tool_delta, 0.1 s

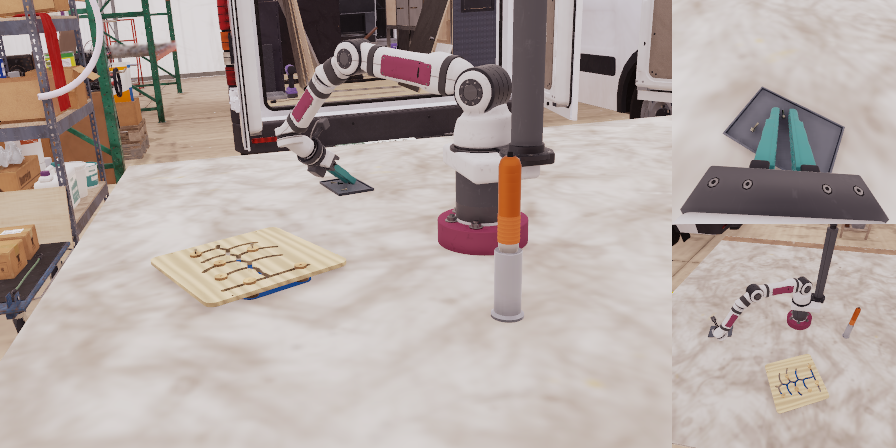R 5 426 1687, 55 61 57, 72 0 -70, 13. Camera 443, -2 31 95, 100 6 0

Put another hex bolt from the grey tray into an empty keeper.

R500500500500500500496
